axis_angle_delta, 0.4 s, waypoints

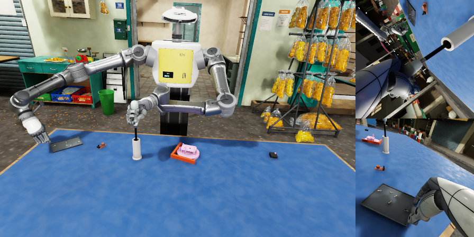R 529 -642 44, -23 21 -95, 77 64 -4, 0, tips 18 40 122, 19 62 124, 7 47 80, -11 43 71. L 628 -160 238, 99 0 -16, 3 99 14, 0, tips 19 -51 133, 17 -64 134, 7 -41 78, -10 -36 71. Base. Camera 1391 39 628, -90 -1 -43, -3 100 5

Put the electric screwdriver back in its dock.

right position: 0.0 0.0 0.0; thumb: -0.1 0.0 0.0; index: 0.0 0.0 0.0; middle: 0.0 0.0 0.0; ring: 0.0 0.0 0.0
left position: 0.2 0.1 -3.3; rotation: -0.10 0.99 0.03 0.3; gripper: 0.0; thumb: 0.0 -0.3 -0.1; index: 0.0 0.2 0.0; middle: 0.0 -0.2 -0.3; ring: -0.1 -0.3 -0.5
base: 0.0 0.0 0.0
